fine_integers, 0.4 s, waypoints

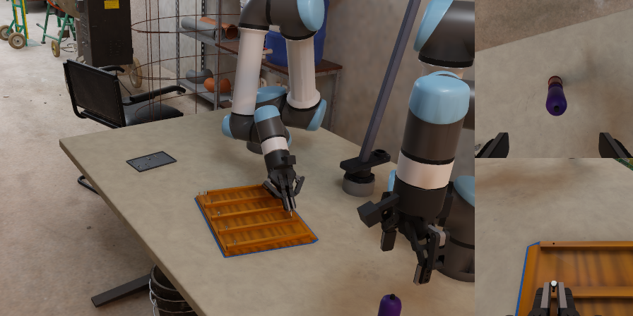R 323 39 824, 19 71 -68, 97 -26 0, 6. L 543 581 1057, 1 0 -100, -26 -97 0, 85. Camera 1157 989 1547, -51 -75 -43, -83 55 4
32322,3923,82418,-19846,-15244,-8666,605,54277,58067,105651,-31140,4083,-85,8540

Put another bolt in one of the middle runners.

32289,3959,80993,-19831,-15229,-8679,34,54266,58093,105648,-31161,4084,-15,8540
